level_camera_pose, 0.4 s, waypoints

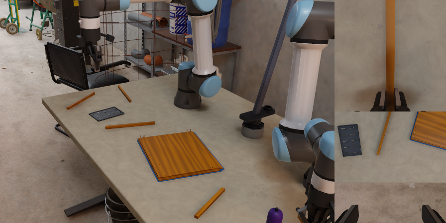R -279 453 1370, 1 100 0, 55 0 -83, 85. L 448 725 793, 0 100 0, -99 0 -17, 10. Camera 1547, 2 43 90, 100 -4 0
R430613593501600500555500417085 L612681448500600500401500483010

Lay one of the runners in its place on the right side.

L588673476500600501404500528000
